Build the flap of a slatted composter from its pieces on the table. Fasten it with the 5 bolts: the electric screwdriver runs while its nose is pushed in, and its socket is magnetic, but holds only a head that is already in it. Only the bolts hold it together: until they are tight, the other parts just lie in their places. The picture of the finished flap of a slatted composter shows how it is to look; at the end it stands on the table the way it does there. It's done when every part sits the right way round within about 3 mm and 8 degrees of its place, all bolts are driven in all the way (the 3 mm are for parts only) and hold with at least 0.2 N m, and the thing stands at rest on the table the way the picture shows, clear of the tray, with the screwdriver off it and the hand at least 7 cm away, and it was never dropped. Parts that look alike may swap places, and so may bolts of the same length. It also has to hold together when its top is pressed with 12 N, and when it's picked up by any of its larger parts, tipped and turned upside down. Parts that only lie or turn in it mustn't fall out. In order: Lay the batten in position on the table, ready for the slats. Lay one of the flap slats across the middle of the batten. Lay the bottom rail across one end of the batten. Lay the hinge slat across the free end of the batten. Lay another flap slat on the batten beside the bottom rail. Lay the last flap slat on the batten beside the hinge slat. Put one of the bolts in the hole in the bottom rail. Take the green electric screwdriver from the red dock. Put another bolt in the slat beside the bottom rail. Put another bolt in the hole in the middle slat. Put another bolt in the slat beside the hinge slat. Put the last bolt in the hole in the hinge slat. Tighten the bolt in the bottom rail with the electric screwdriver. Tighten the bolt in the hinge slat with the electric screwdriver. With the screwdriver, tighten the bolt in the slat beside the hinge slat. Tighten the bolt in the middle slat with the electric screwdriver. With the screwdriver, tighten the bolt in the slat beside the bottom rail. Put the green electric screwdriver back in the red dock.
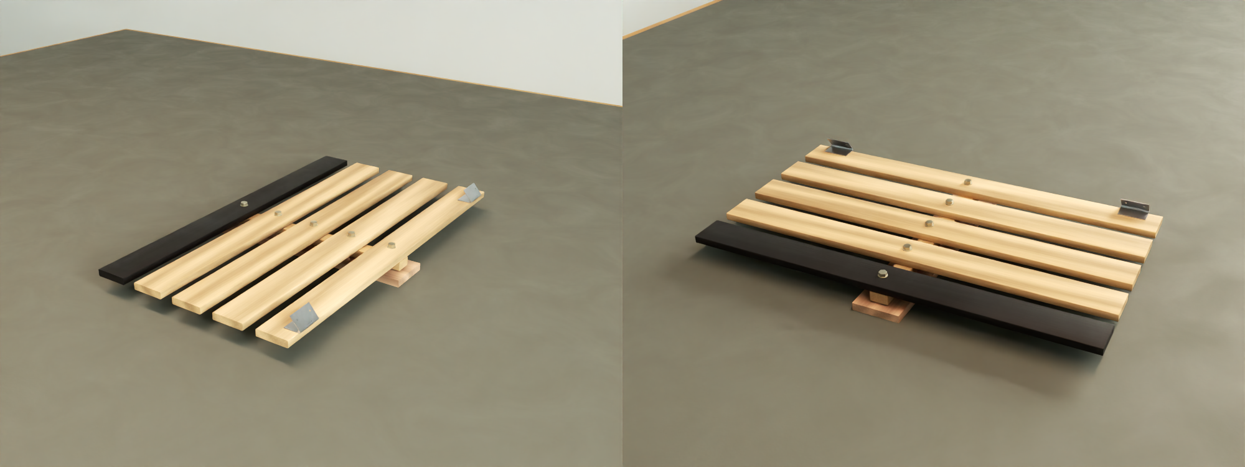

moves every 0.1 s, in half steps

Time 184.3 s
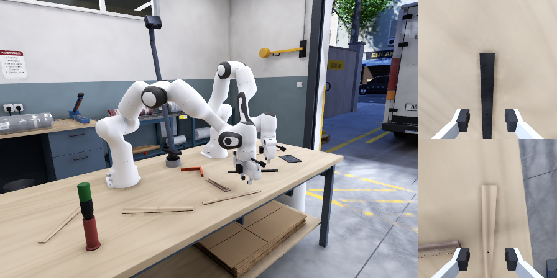C514 R543627531499600500539501408047e441516548 L587627606499600500499500400046e540487661

R502514501
hold
hold
hold
hold
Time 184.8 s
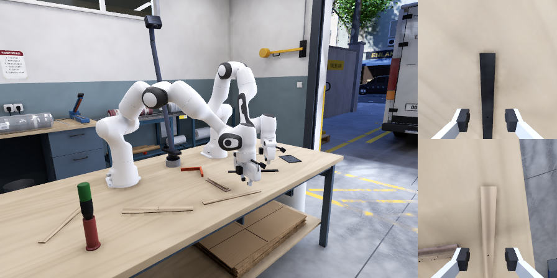C514 R543627531500600500538500408047e442517548 L587628606499600500499500400046e540488660

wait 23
R500506500500500500496
R498520499
R498540499
R497556498
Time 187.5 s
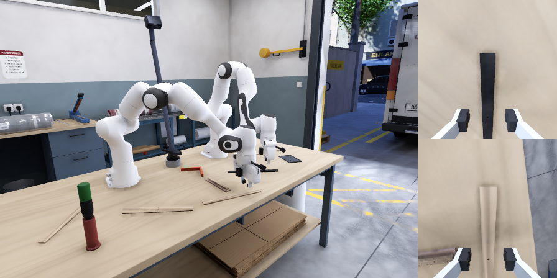C514 R543631531500600500538500408043e443519547 L587628606499600500499500400046e540488660

R497558498
R497546498
R500528500
R503512499
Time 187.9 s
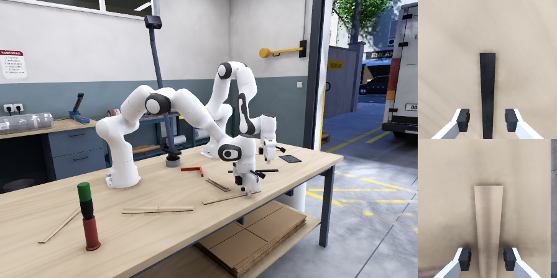C514 R542641531499600500538500408043e445525546 L587628606499600500499500400046e540488660

R502506501
hold
hold
R500500500500500500460
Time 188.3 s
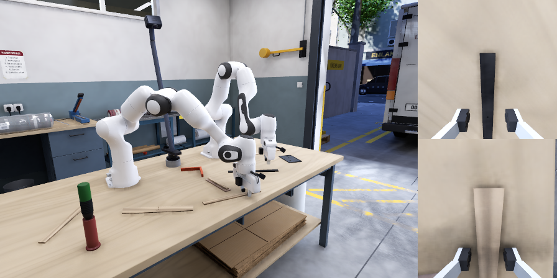C514 R543642531500600500538500408043e446525546 L587628606499600500499500400046e540488660

R501498498500500500460
R500498500500500500460
R500500500500500500463
hold
hold
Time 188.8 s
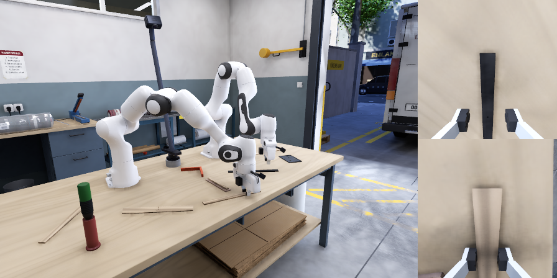C514 R543641531500600500538500408026e446525546 L587628606499600500499500400046e540488660

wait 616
R500496500
R499482502
R499462506
R497438517500498500500
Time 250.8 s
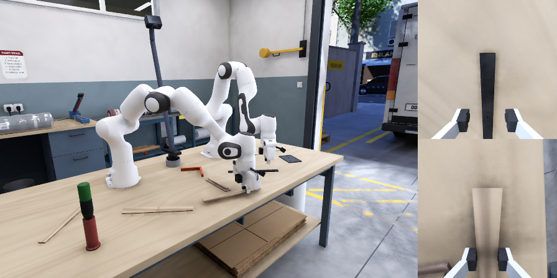C514 R542636532500600500538500408026e444523547 L587628606499600500499500400046e540488660

R488430535500494500500
R476434558500490500500
R464448577500488500500
R460458588500488500500
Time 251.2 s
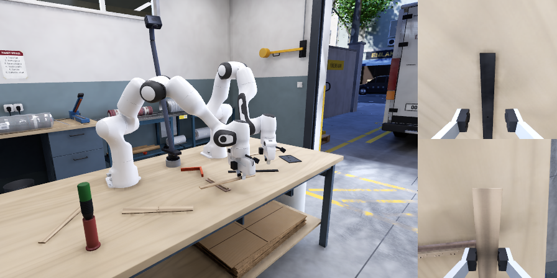C514 R537624544501600499545499410026e438510551 L587628606499600500499500400046e540488660

R459468590502488501500
R458484594502486501500
R460504591502488501500
R461528582502488501500
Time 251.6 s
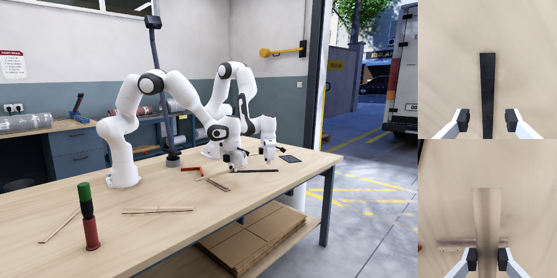C514 R529622563501600500552499415026e433502558 L587628606499600500499500400046e540488660

R468544563500492500500
R480554537500496500500
R491552515
R494542501
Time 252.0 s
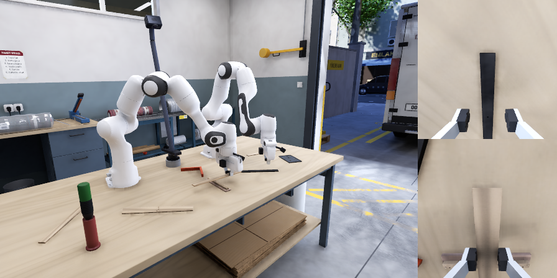C514 R525632570501600500555500416026e436505560 L587628606499600500499500400046e540488660

R497528501
hold
hold
hold
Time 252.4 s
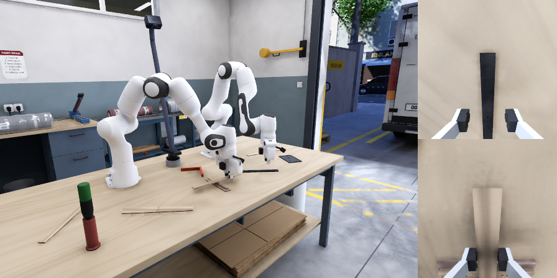C514 R524635570501600500555500416026e438506560 L587628606499600500499500400046e540488660

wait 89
L500502500500500500496
R500504500 L498514499
R500508500 L496528500
R500510500 L494548501
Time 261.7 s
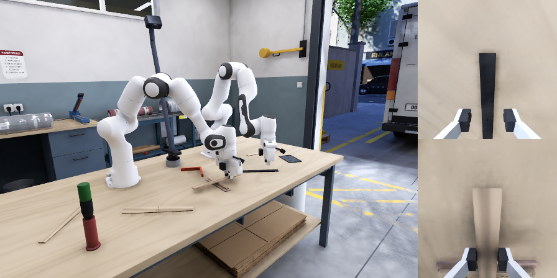C514 R524636570501600500555500416026e438507559 L586630606499600500499500400042e542489658

R500508500 L497558501
R499506502 L497554501
R501504503 L499536497
R501502503 L499518497
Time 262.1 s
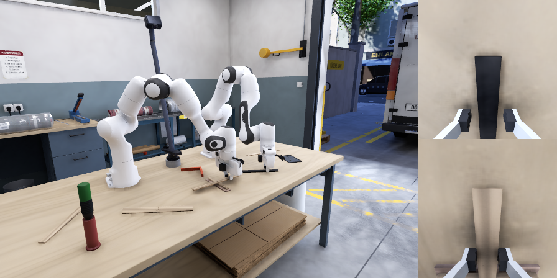C514 R524637570501600500555500416026e439508560 L586640606499600500499500400042e547495652

R497502501 L501510498
hold
L502500501501500498460
R503500499 L502498501501500498460
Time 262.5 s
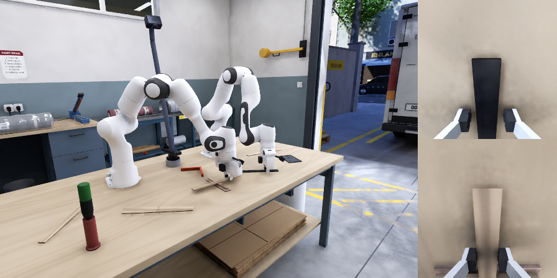C514 R524637570501600500555499416026e439508560 L586642606500600500499500400040e547496651

L500500500500500500461
R503502499
R502502501
R501502503500498500500
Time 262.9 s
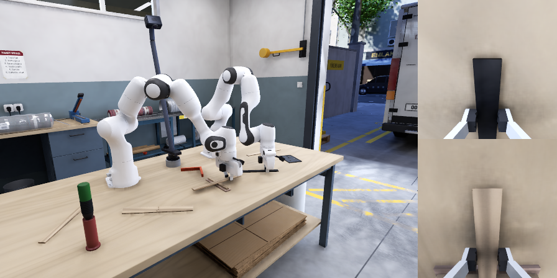C514 R524637570501600500554500416026e439508560 L586642606500600500499500400026e547496651

R499500502
hold
R498500499
hold
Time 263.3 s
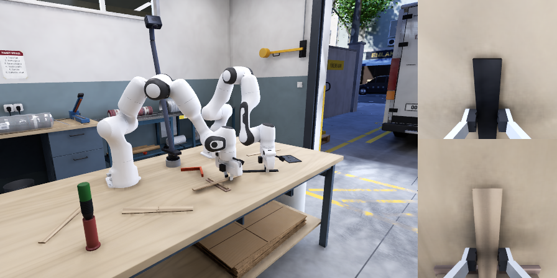C514 R524637570501600500555500417026e439508559 L586642606500600500499500400026e547496651

R501500498
hold
hold
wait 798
R500500500500500500514
